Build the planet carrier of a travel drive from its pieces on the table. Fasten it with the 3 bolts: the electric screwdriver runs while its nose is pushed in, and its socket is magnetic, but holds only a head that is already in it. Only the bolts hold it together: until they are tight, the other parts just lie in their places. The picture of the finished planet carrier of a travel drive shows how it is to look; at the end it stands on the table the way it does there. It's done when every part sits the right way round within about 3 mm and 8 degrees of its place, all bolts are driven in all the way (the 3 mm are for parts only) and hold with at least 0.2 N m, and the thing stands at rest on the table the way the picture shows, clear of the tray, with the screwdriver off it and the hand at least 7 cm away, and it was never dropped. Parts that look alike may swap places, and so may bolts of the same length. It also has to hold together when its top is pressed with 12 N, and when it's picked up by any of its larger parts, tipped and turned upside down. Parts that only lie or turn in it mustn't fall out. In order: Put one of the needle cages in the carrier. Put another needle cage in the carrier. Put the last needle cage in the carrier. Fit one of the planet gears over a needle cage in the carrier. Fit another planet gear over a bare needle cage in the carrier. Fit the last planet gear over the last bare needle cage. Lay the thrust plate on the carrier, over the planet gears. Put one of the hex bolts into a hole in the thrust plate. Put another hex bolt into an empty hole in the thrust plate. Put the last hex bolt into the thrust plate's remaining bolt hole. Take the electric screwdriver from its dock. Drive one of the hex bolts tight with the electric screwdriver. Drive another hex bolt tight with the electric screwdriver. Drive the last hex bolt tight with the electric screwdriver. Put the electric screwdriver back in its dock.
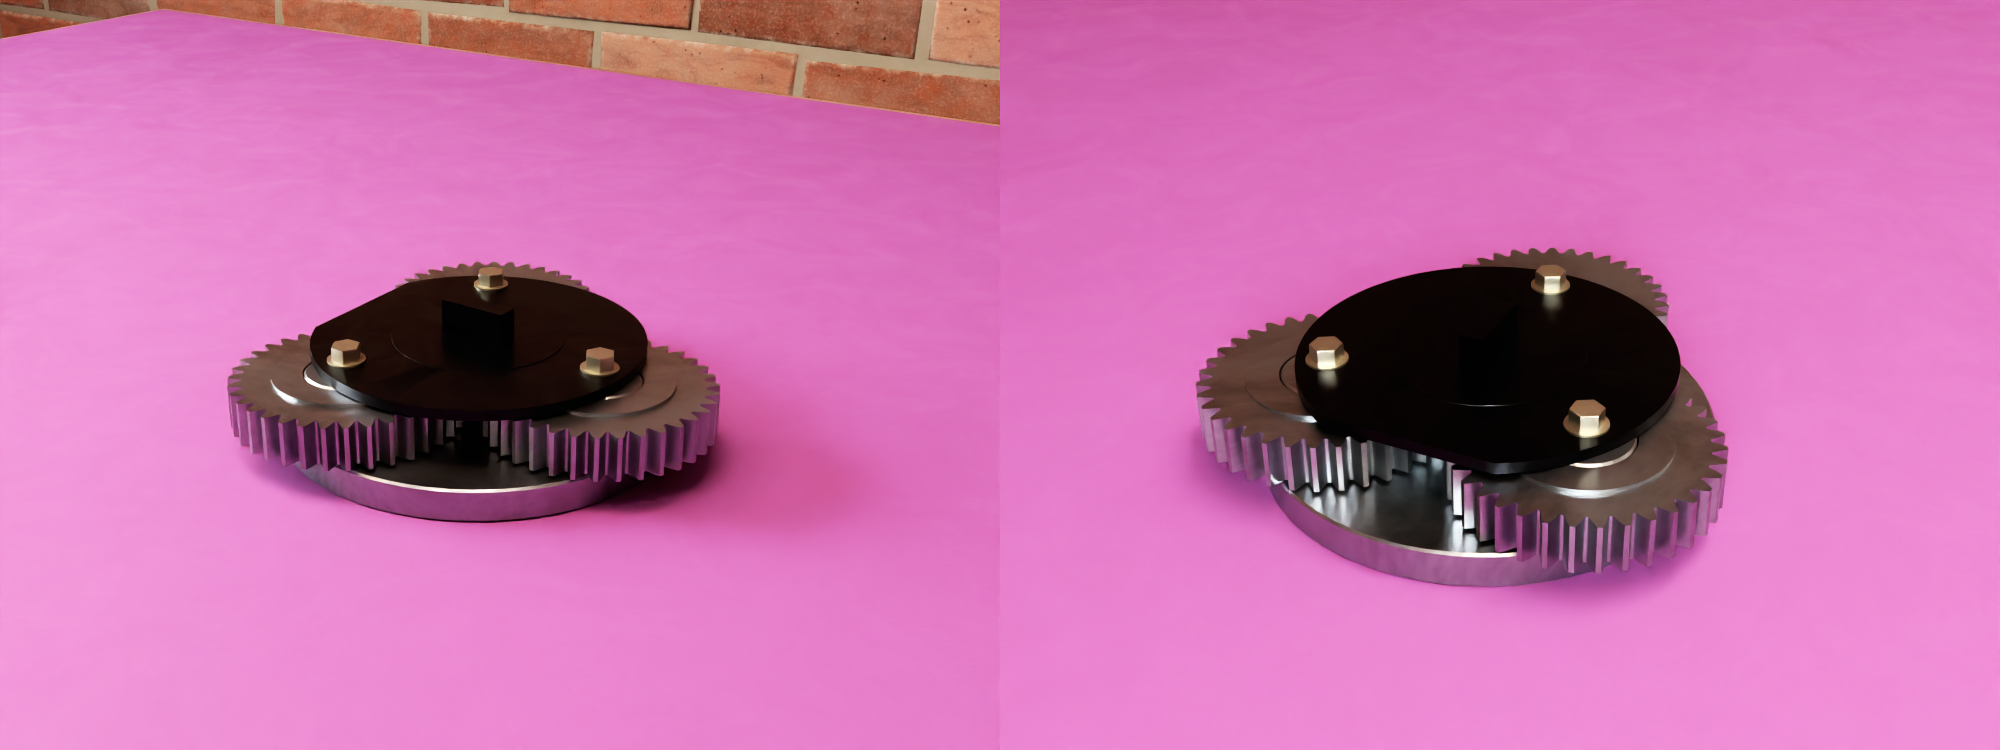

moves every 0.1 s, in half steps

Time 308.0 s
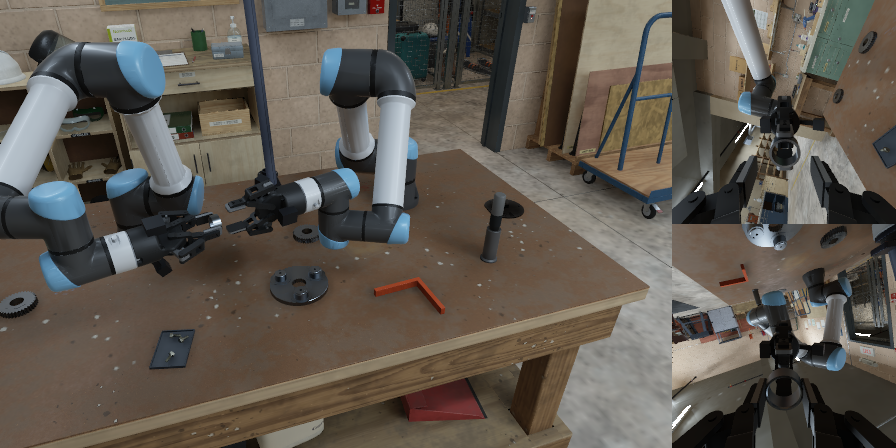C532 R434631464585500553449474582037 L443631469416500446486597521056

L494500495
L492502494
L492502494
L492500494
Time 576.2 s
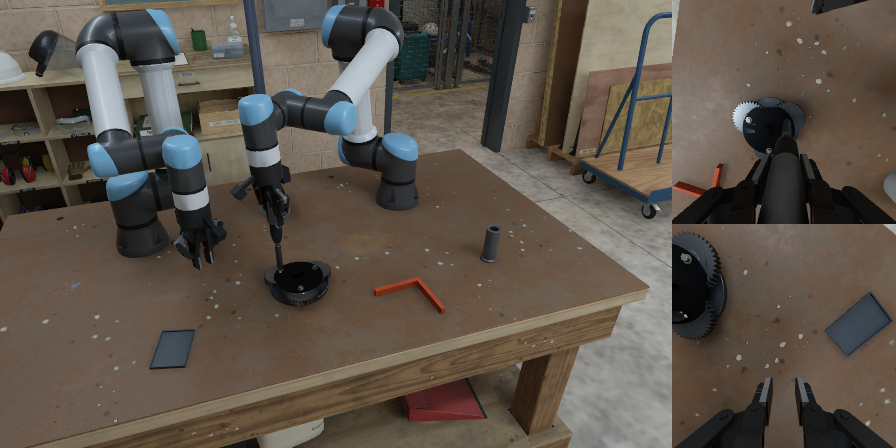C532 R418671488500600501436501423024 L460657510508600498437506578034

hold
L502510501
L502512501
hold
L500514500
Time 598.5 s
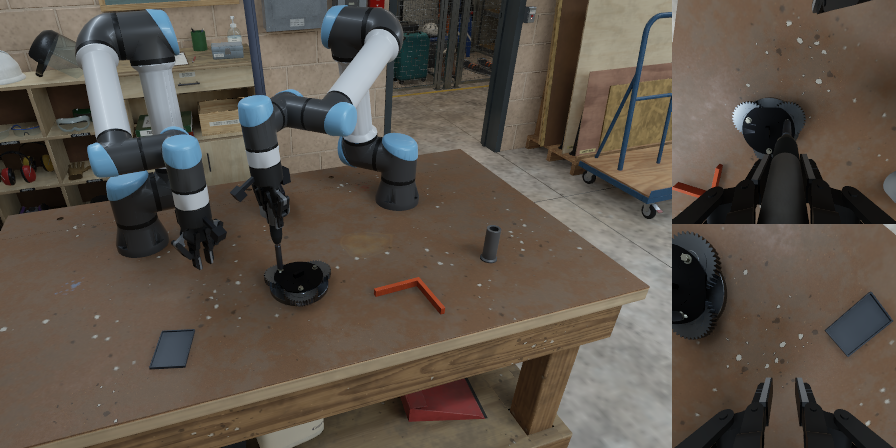C532 R418671488500600501436501423024 L460657510508600499437506578034

L500512500
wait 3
L501514498
hold
L500512500
hold
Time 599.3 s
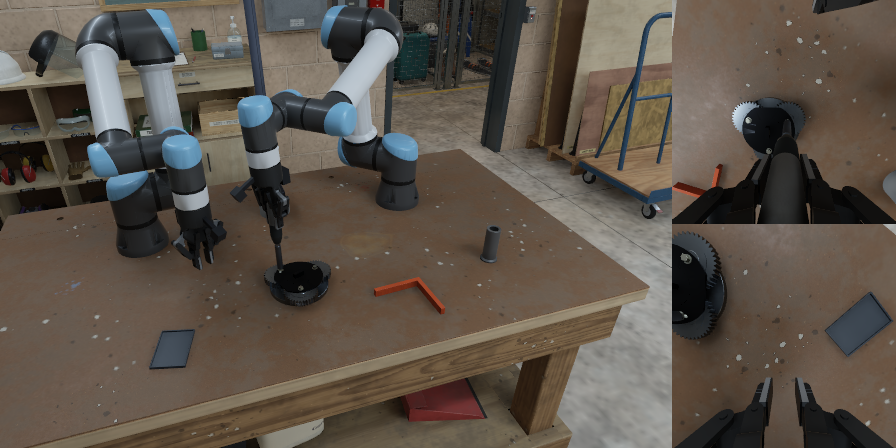C532 R418671488500600501436501423024 L460657510508600499437506578034

hold
hold
hold
L500514500
hold
L500512500
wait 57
L500510500
L500508500
L500506500
L501502498
L501500498
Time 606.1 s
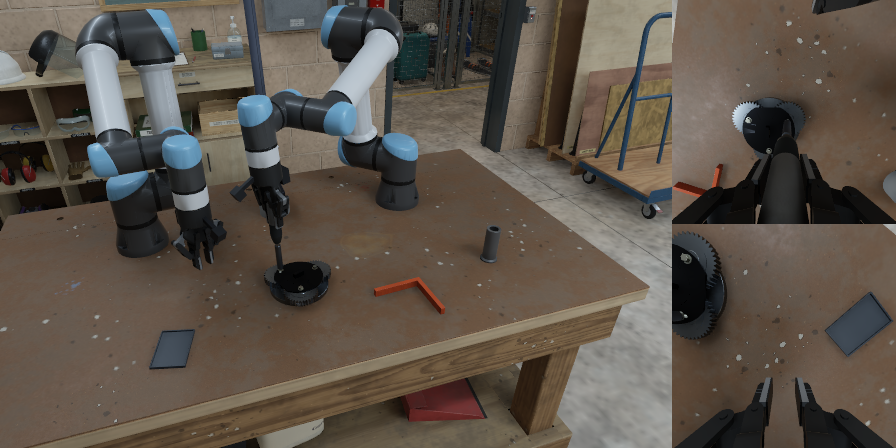C532 R418671488500600501436501423024 L460657510508600499437506578034

L501498498497500503500
L501498498
L499496497
L501496498
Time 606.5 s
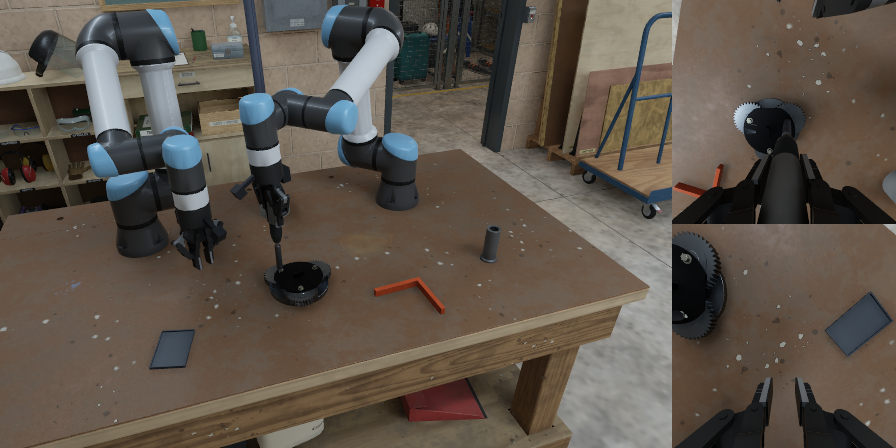C532 R418671488500600501436501423024 L460656509507600498437506578034

L502494501
hold
hold
hold
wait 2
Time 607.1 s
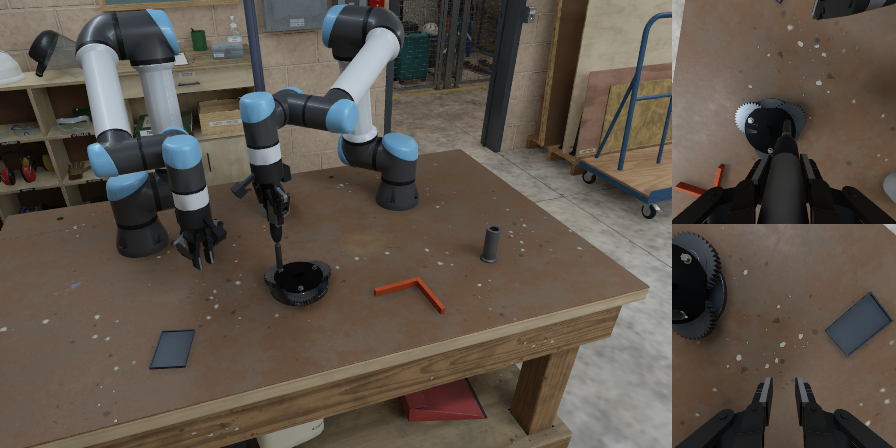C532 R418671488500600501436501423024 L460656510507600498437506578034

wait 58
L499498502
L498498504
L498498504
hold
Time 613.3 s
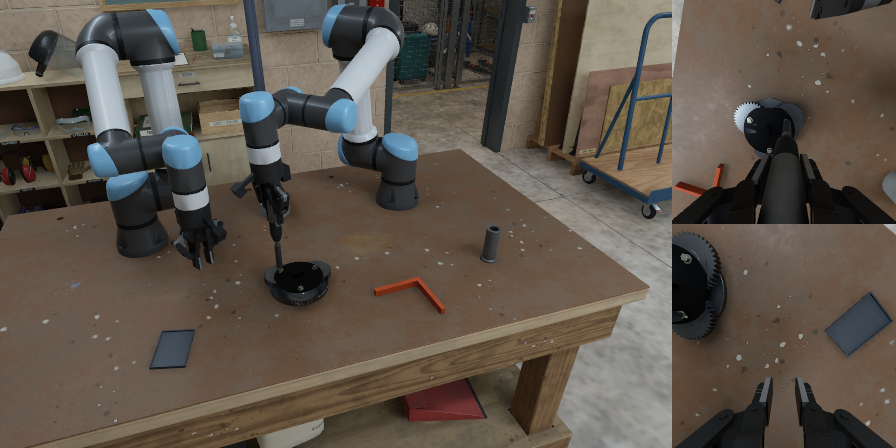C532 R418671488500600501436501423024 L460656510507600498437506578034

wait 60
L500500500
L500506500
L502512501
L502512501
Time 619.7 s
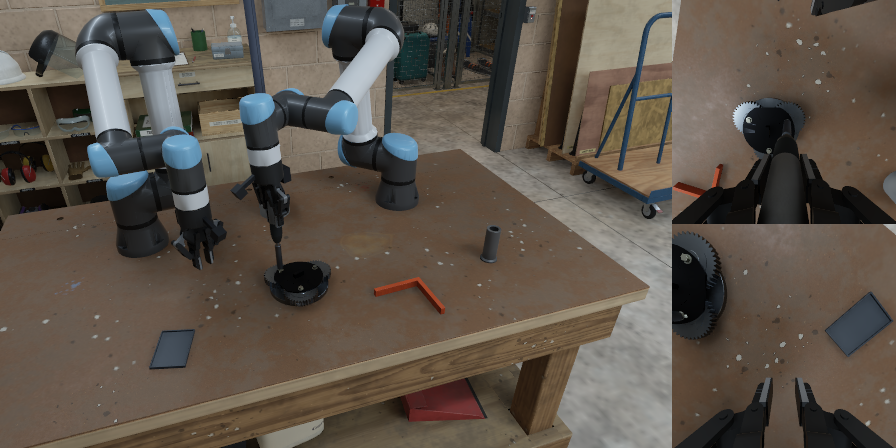C532 R418671488500600501436501423024 L460657510507600498437506578034

L501514498
hold
L500510500
L500512500
L500514500
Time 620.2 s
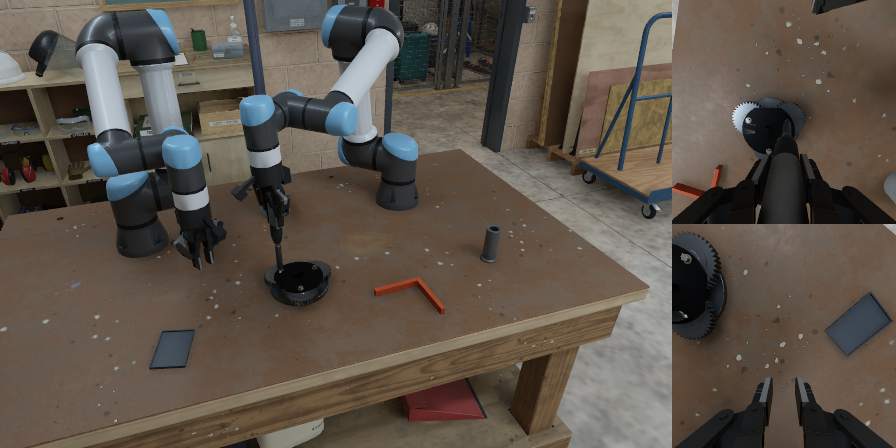C532 R418671488500600501436501423024 L460657510507600498437506578034

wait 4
L501516498
hold
hold
L502514501
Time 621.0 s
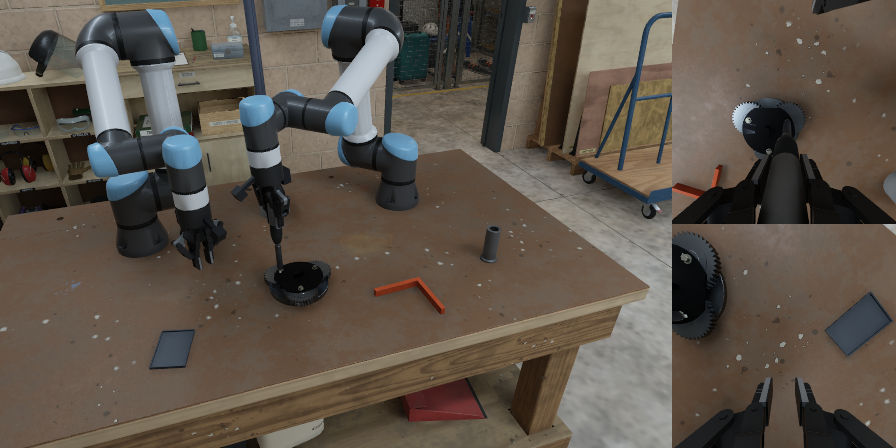C532 R418671488500600501436501423024 L460657510507600499437506578034

hold
hold
L500516500
hold
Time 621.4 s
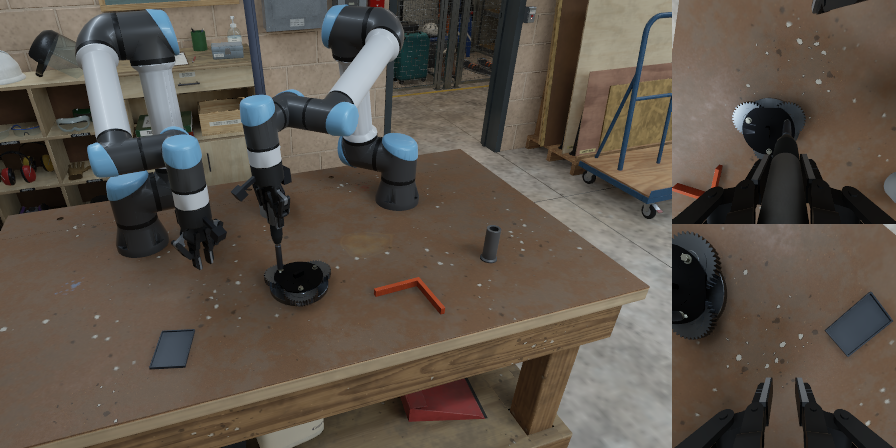C532 R418671488500600501436501423024 L460657510507600498437506578034

hold
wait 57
L502514501
hold
L502514501
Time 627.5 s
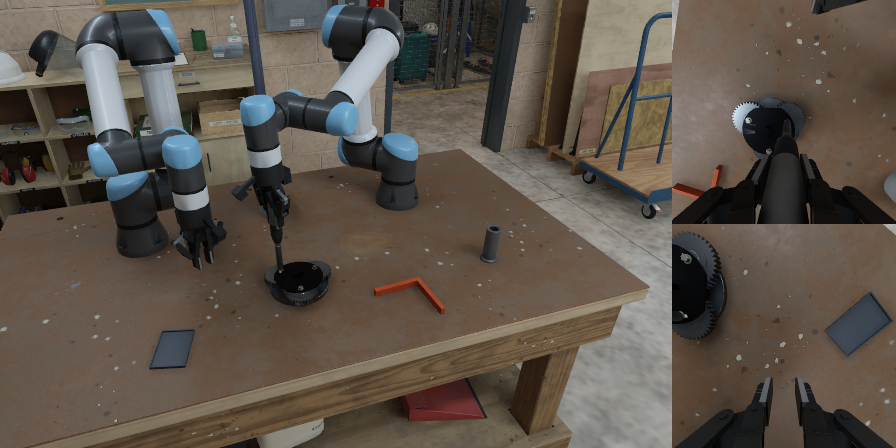C532 R418671488500600501436501423024 L460657510507600498437506578034

L503514503
hold
hold
L503514503
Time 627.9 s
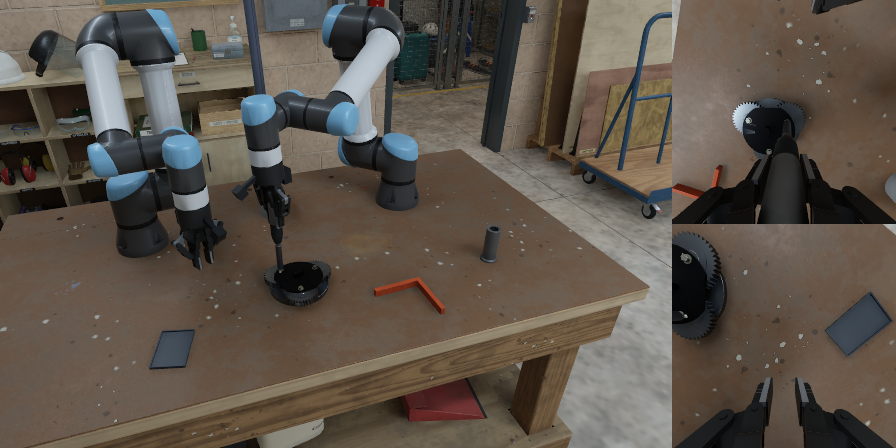C532 R418671488500600501436501423024 L460658510507600497437506578034

hold
L505514504
hold
L505512504
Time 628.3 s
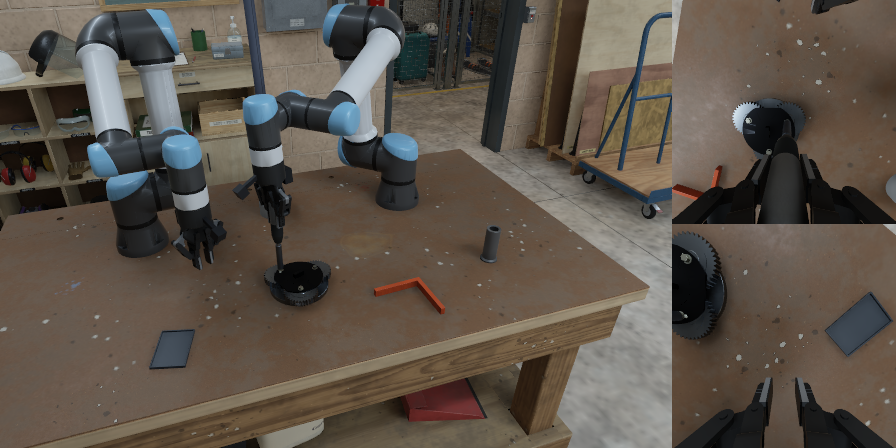C532 R418671488500600501436501423024 L460658511506600497437506578034

L505514504
hold
hold
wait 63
L503512503
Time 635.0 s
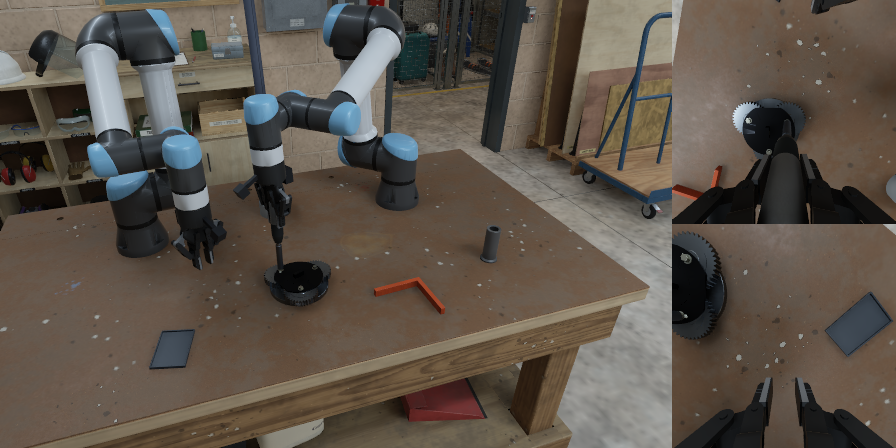C532 R418671488500600501436501423024 L461658511505600496437506578034

L503510503
L501508503
L502504501506498496500
L502500501
L502500501
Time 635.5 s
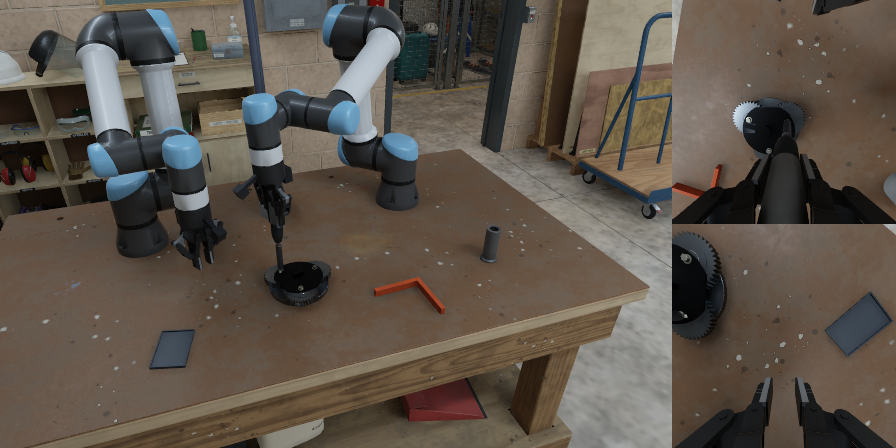C532 R418671488500600501436501423024 L460657510506600498437506577034

L503498503504500495500
L503496503
L502490501
L502484501
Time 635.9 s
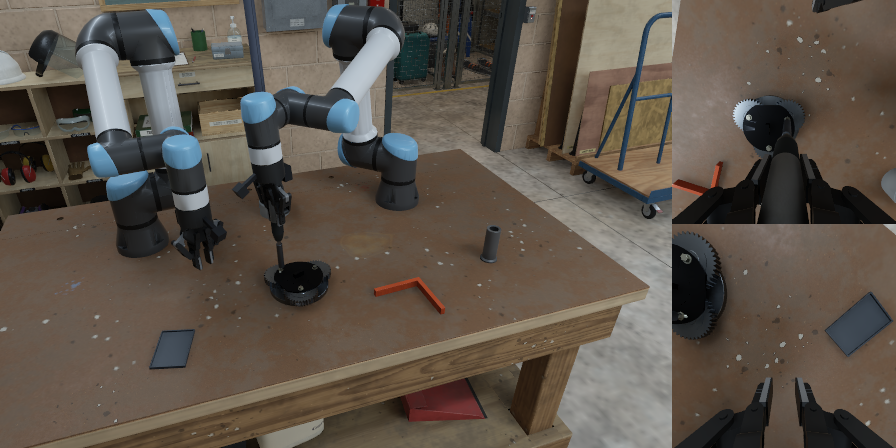C532 R418671488500600501436501423024 L461656511508600499437506577034

L500480500
L500478500
L500478500
L498476499
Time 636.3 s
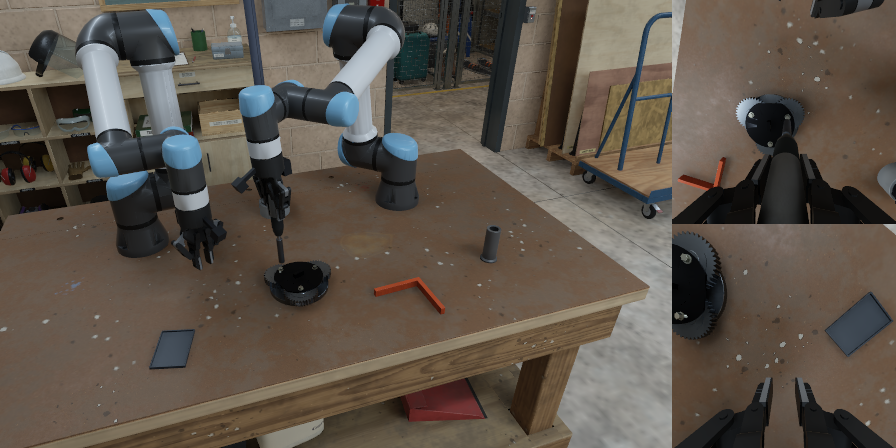C532 R418671488500600501436501423024 L461652511508600499437506577034

L498480499
L498488499
hold
hold
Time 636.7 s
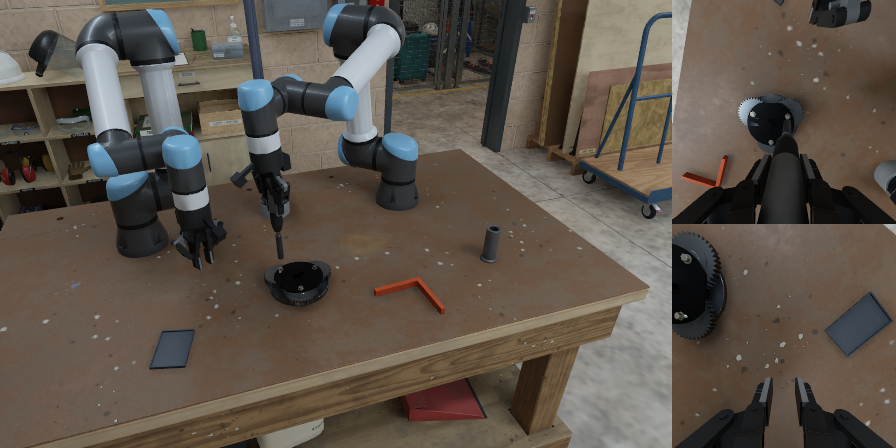C532 R418671488500600501436501423024 L461649511508600499437506577034

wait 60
L500500500
L498506499
L499514497
L499518497
